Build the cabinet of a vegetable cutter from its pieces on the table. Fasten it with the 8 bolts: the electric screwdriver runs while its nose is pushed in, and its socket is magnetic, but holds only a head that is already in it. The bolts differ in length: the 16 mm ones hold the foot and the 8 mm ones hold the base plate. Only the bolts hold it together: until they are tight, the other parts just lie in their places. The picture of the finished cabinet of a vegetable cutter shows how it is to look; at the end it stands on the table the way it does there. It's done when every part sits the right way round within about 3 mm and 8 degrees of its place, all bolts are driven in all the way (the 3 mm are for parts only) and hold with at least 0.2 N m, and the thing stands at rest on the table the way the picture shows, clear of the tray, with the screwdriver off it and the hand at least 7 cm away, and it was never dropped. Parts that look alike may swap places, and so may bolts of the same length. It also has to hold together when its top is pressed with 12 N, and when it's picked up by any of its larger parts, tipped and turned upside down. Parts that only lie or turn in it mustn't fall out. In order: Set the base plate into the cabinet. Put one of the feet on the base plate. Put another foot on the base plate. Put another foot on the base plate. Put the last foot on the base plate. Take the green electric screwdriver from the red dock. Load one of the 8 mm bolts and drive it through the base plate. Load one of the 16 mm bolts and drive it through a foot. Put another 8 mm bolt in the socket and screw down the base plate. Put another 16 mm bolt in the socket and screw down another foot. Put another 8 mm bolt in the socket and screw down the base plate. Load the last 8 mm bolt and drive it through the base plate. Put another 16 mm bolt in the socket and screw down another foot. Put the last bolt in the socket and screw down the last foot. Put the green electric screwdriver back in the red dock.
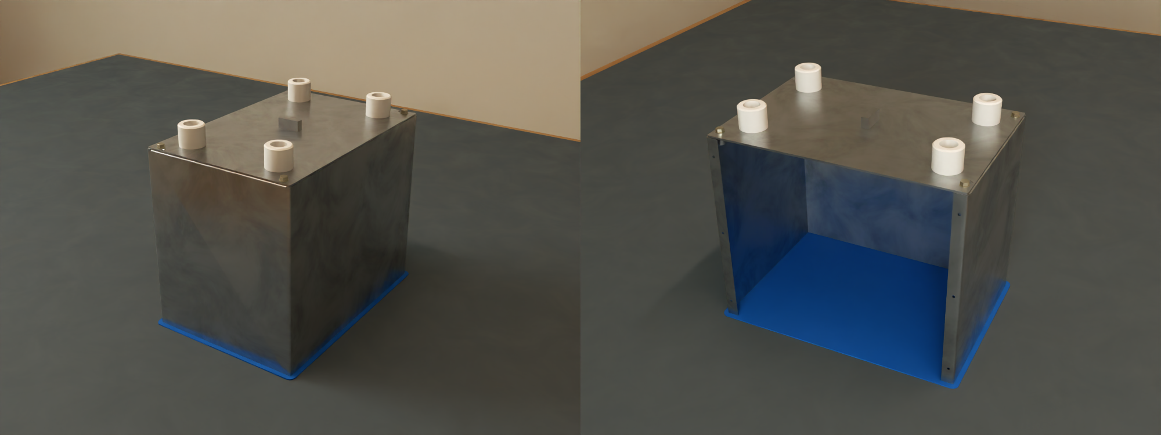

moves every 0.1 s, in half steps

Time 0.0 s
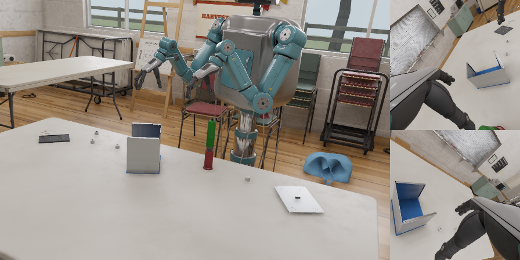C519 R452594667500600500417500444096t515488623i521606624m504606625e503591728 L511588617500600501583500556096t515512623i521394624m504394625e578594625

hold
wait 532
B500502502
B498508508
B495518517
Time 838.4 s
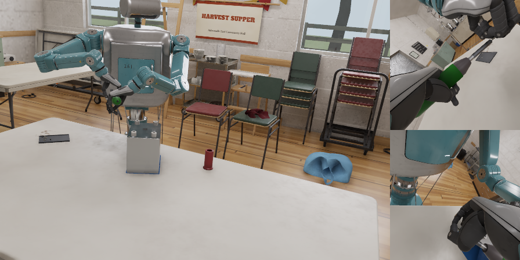C519 R404616677490599493595511530000t518539606i520552608m506544568e321576693 L417620636482598491597519512000t518438617i522432624m505462620e485597698

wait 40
R498502502i500498499 L500496498
R489508511500506500500t500501500i500499500 L506494483
R478514523500514500500t500499500i500501500 L512488466
R468520520502526498500t500494500i499507500m500500502 L517474456496500498500
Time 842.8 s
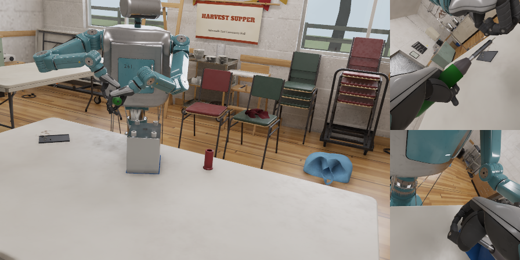C519 R403618678490599493596511527000t518540606i520551608m506544568e318577696 L418619634482598491597519512000t518438617i522432624m505462620e484594696

R463522508502534498500t500493500i499509500m500500504 L519460456492500497500
R462522500500536498500t500496500i499507500m500500505 L520440464483502496500
R464522498500536498500 L521422472477502494500
R464524500500536498500 L521412474473504493500
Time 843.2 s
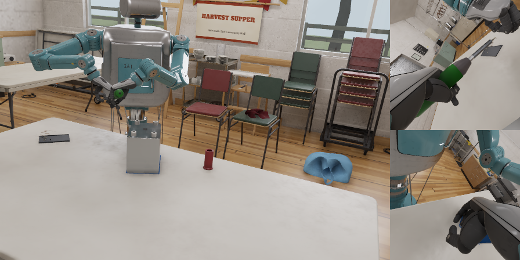C519 R395622680490599496599510503003t518534606i519560608m506544573e308577705 L421610625484597482598518509000t518438617i522432624m505462620e485587692

R464524500500538498500 L521412472471504493500
R464524498500538496500m500500501 L521420472467504494500
R464522498500536496500 L525432471465504492500
R464524500500536498500 L525446471467504492500
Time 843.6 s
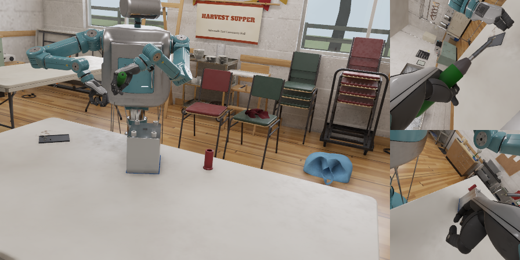C519 R387628680492600499597507476003t518534606i518560608m506544574e301575715 L426592618488591461599514502000t518438617i522432624m505462620e489581689

R464524500500536498500 L525458471467506492500
R464524500500538498500 L525470471467506492500
R464524500500538498500 L523480471467504492500
R464524500500536498500 L523492471467504492500
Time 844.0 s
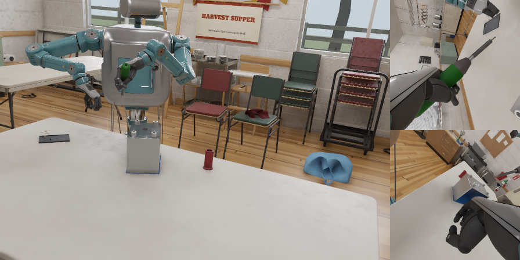C519 R379633680494600501585506447003t518534606i518560608m506544574e297573723 L432584610492577437600507495000t518438617i522432624m505462620e493580689

R464522500498536498500 L525500469467506492500
R464522498498536498500 L525506469467506492500
R464522500498536498500 L525510469465504492500
R464522500498538498500 L525512469465504494500
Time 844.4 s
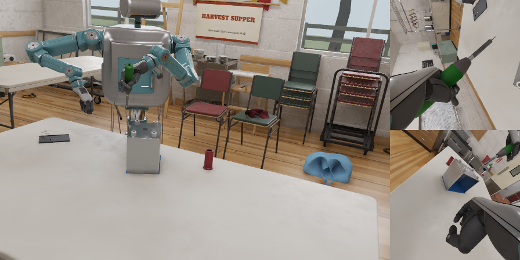C519 R371638679496600502568504426003t518534606i518560608m506544574e294570729 L437584602493559419600499491000t518438617i522432624m505462620e497584691

R464522500498538498500 L527512469467504494500
R464524500498538498500 L525508471467504492500
R464524498498536498500 L525502469467506492500
R464524498498536498500 L525496469467506492500
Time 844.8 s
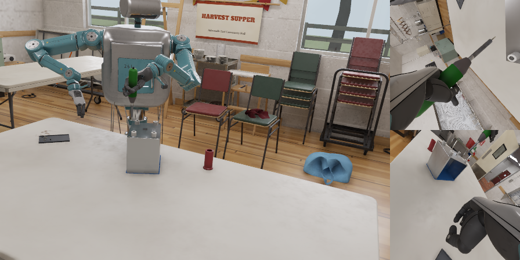C519 R363643679498600501545502411003t518534606i518560608m506544574e293569733 L443585595492537407599491488000t518438617i522432624m505462620e500588694

R464524500498538498500 L525492469467504494500
R464522500498538500500 L519504476475504495500
R462522500498538500500 L512516485485502496500
R462524500496536500500 L507516493494500497500
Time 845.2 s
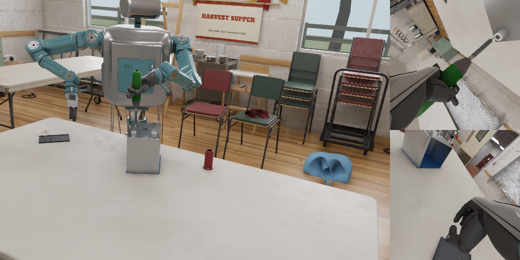C519 R355648679499600500518500402003t518534606i518560608m506544574e292570735 L447586589491519402598485488000t518438617i522432624m505462620e501590695

R462524502496536500500 L502506498
R464522502498538498500
R466522500498538498500
R466524500498536500500e506514495
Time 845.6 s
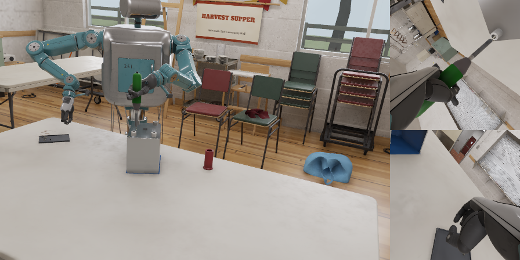C519 R348653679500600499494499400003t518534606i518560608m506544574e293572736 L447587589491518402598484488000t518438617i522432624m505462620e501590696

R466524500498536502500
R464524498498538502500
R464524500498538500500
R464524500496536500500
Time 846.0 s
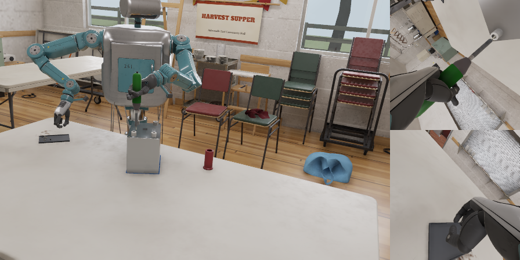C519 R341658679499600498467497406003t518534606i518560608m506544574e294575735 L447587589491518402598484488000t518438617i522432624m505462620e501590696

R464524500496536502500
R466524500498536502500
R466522502498538500500
R466522500498538500500
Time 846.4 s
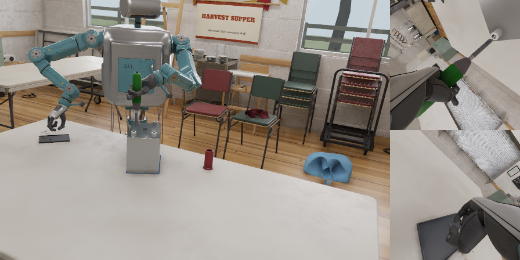C519 R332664679497600496440495420003t518534606i518560608m506544574e295580735 L447587588491518402598484488000t518438617i522432624m505462620e501590696

R464522500498536502500
R468522500498534502500
R470520499498530502500
R482512500498518502500
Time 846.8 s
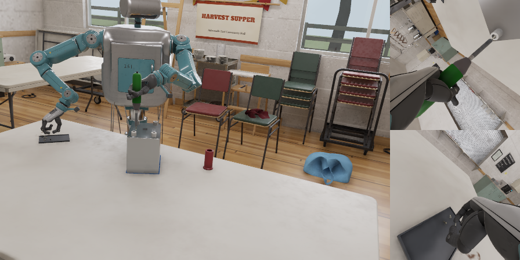C519 R326668678496600496424494436003t518534606i518560608m506544574e298584735 L447587589491518402598484488000t518438617i522432624m505462620e501590696

R494504501
hold
R500500500500500500500
hold
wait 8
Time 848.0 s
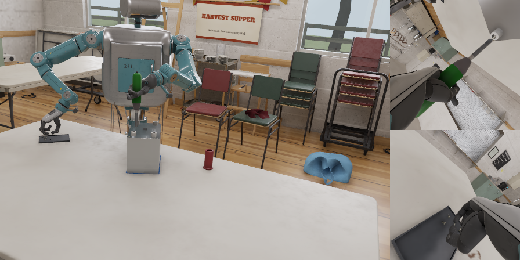C519 R324669678495600495420493440003t518534606i518560608m506544574e298585735 L447587589491518402598484488000t518438617i522432624m505462620e501590696

hold
hold
hold
hold
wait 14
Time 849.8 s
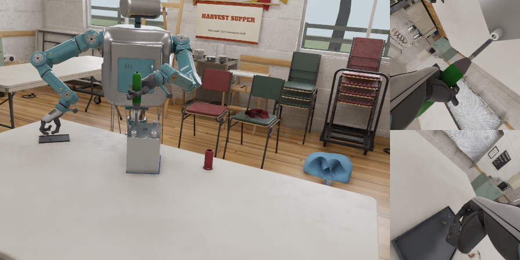C519 R324669678495600495420493440003t518534606i518560608m506544574e298585735 L447587589491518402598484488000t518438617i522432624m505462620e501590696

hold
hold
hold
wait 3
L494502499
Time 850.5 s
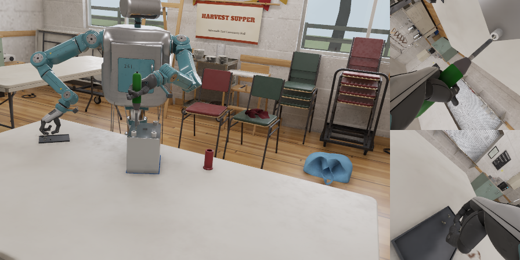C519 R324669678495600495420493440003t518534606i518560608m506544574e298585735 L447587589491518402598484488000t518438617i522432624m505462620e501590696

L487508495502500502500
L487510495
L494512499
L498510500
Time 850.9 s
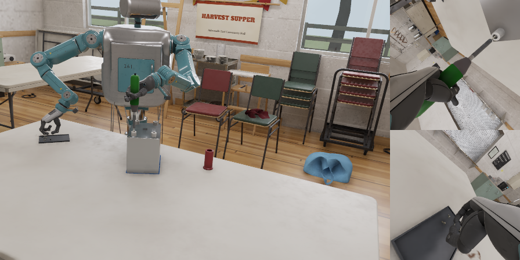C519 R324669678495600495420493440003t518534606i518560608m506544574e298585735 L445589588491518402598485488000t518438617i522432624m505462620e499590695

L500508502
hold
L500500500
hold
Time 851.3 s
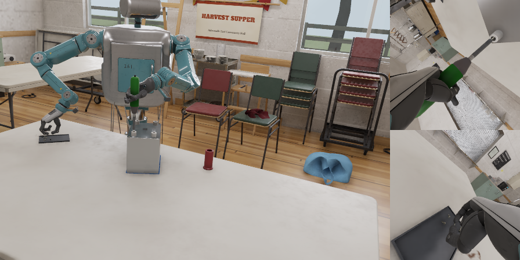C519 R324669678495600495420493440003t518534606i518560608m506544574e298585735 L445590588491518402598485488000t518438617i522432624m505462620e499591696

hold
hold
hold
hold
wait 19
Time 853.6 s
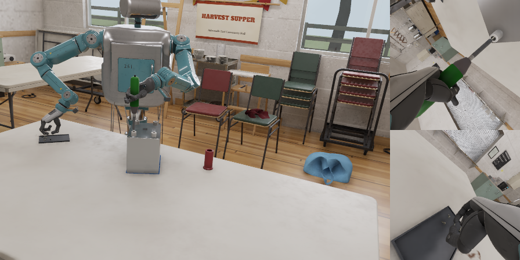C519 R324669678495600495420493440003t518534606i518560608m506544574e298585735 L445590588491518402598485488000t518438617i522432624m505462620e499591696

L500500500
L502500500
hold
hold
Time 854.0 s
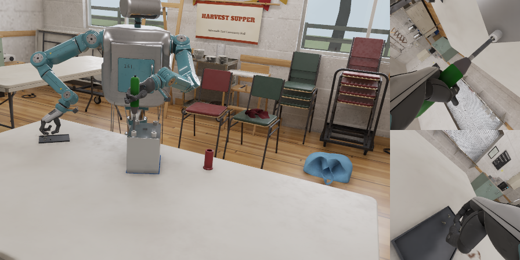C519 R324669678495600495420493440003t518534606i518560608m506544574e298585735 L445590588491518402598485488000t518438617i522432624m505462620e499591696

L500500500
hold
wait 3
L500498502
hold
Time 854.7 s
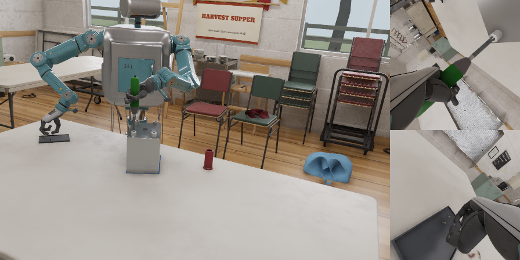C519 R324669678495600495420493440003t518534606i518560608m506544574e298585735 L445591588491518402598485488000t518438617i522432624m505462620e499591696

hold
L498498500
hold
L500498500
hold
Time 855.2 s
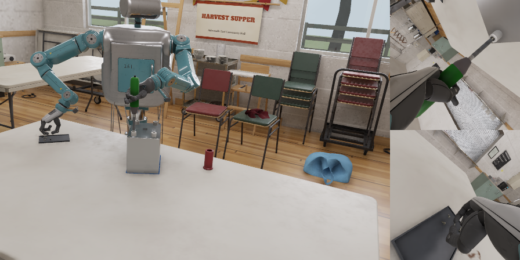C519 R324669678495600495420493440003t518534606i518560608m506544574e298585735 L445591588491518402598485488000t518438617i522432624m505462620e499591696

L502500500
L502498500
L502498502
L500498502
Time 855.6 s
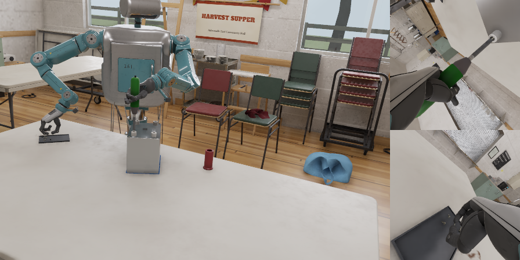C519 R324669678495600495420493440003t518534606i518560608m506544574e298585735 L445591587491518402598485488000t518438617i522432624m505462620e499591696

L498500502
hold
L498498500
L500498498
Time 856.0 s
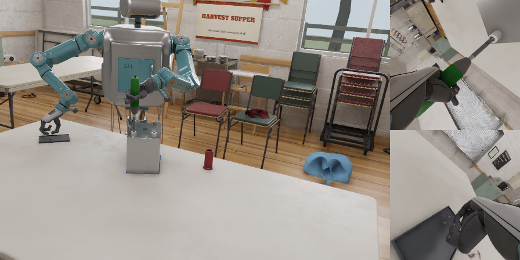C519 R324669678495600495420493440003t518534606i518560608m506544574e298585735 L445591588491518402598485488000t518438617i522432624m505462620e499591696

hold
hold
hold
hold
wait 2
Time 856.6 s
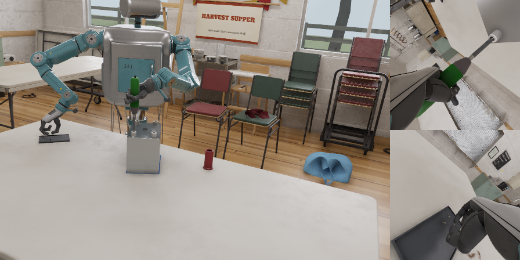C519 R324669678495600495420493440003t518534606i518560608m506544574e298585735 L445591587491518402598485488000t518438617i522432624m505462620e499591695

Le510492497
hold
hold
L500498502502502500500
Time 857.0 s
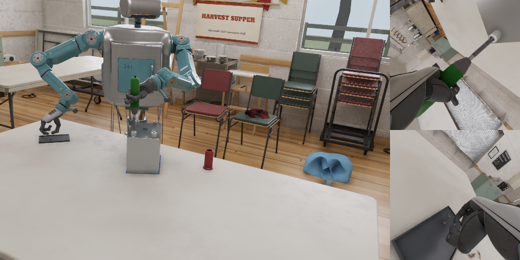C519 R324669678495600495420493440003t518534606i518560608m506544574e298585735 L445591587491518402598485488000t518438617i522432624m505462620e500590695

hold
L500498500
hold
hold
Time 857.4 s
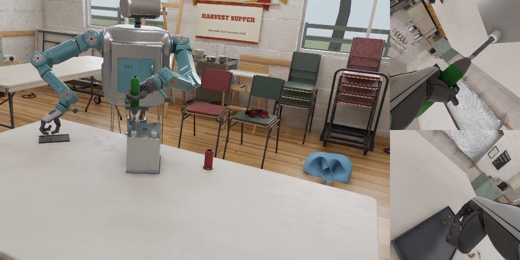C519 R324669678495600495420493440003t518534606i518560608m506544574e298585735 L445591587490518402598485488000t518438617i522432624m505462620e500590695

hold
hold
hold
hold
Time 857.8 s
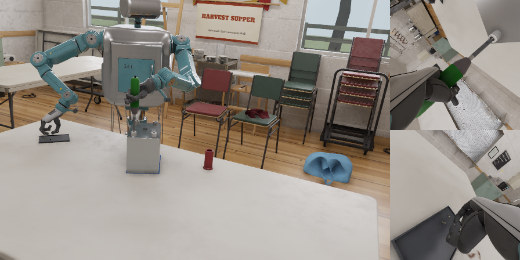C519 R324669678495600495420493440003t518534606i518560608m506544574e298585735 L445591587490518402598485488000t518438617i522432624m505462620e500590695

hold
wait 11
L500500500
hold
hold
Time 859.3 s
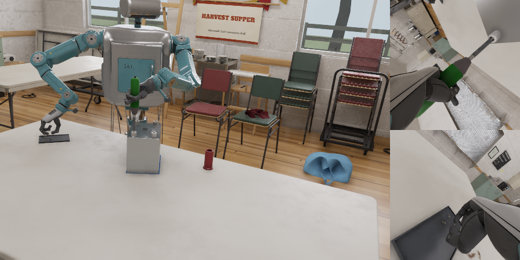C519 R324669678495600495420493440003t518534606i518560608m506544574e298585735 L445591587490518402598485488000t518438617i522432624m505462620e500590695

hold
L500498502
hold
L500500502
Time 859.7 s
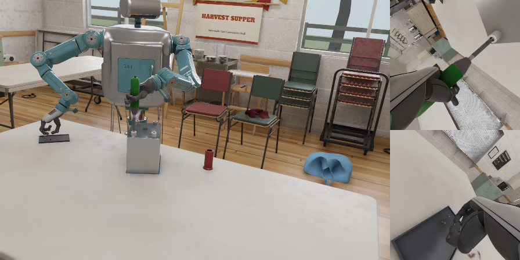C519 R324669678495600495420493440003t518534606i518560608m506544574e298585735 L445591587490518402598485488000t518438617i522432624m505462620e500590695

hold
hold
L500498498
hold
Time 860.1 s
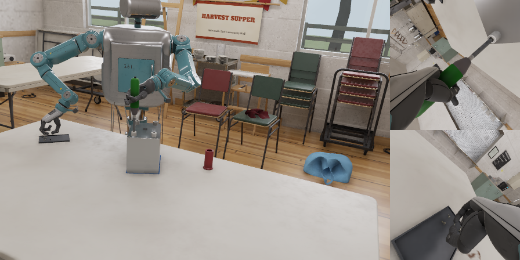C519 R324669678495600495420493440003t518534606i518560608m506544574e298585735 L445592587490518402598485488000t518438617i522432624m505462620e500590695

L500498500
hold
hold
L502498502
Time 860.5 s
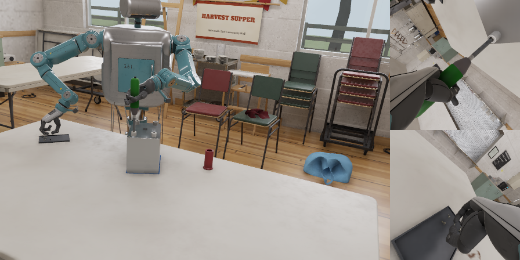C519 R324669678495600495420493440003t518534606i518560608m506544574e298585735 L445591587490518402598485488000t518438617i522432624m505462620e500590695

L500500502
hold
hold
L498498500
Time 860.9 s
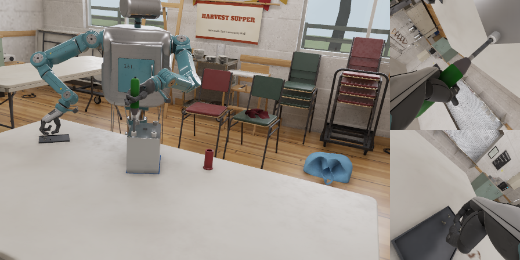C519 R324669678495600495420493440003t518534606i518560608m506544574e298585735 L445592587490518402598485488000t518438617i522432624m505462620e500590695

hold
L500498500
L502498500
hold
hold
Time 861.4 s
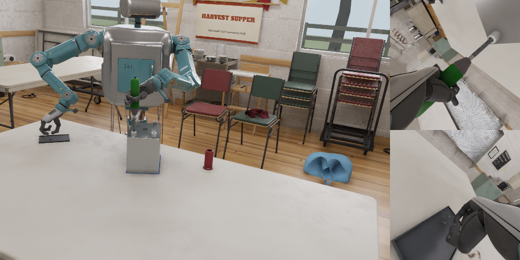C519 R324669678495600495420493440003t518534606i518560608m506544574e298585735 L445592587490518402598485488000t518438617i522432624m505462620e500590695

hold
L500500500
hold
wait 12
L500500500
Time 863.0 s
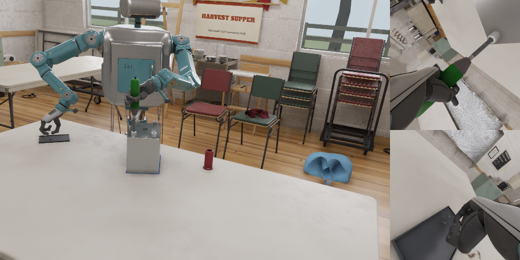C519 R324669678495600495420493440003t518534606i518560608m506544574e298585735 L445592587490518402598485488000t518438617i522432624m505462620e500590695

hold
L500500500
hold
L500500502
hold
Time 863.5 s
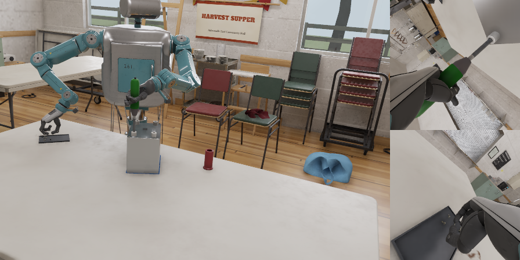C519 R324669678495600495420493440003t518534606i518560608m506544574e298585735 L445592587490518402598485488000t518438617i522432624m505462620e500590695

hold
hold
L498498500
L500500498
hold
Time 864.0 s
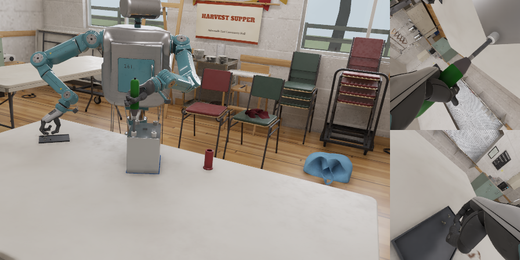C519 R324669678495600495420493440003t518534606i518560608m506544574e298585735 L445593587490518402598485488000t518438617i522432624m505462620e499590695

L502498500
hold
L500498502
hold
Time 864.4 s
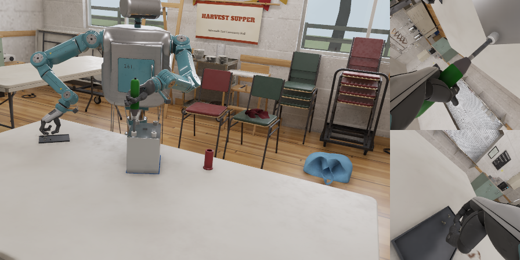C519 R324669678495600495420493440003t518534606i518560608m506544574e298585735 L445593587490518402598485488000t518438617i522432624m505462620e499590695

L500500502
hold
Lm500504498
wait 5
L500500500
L500504500
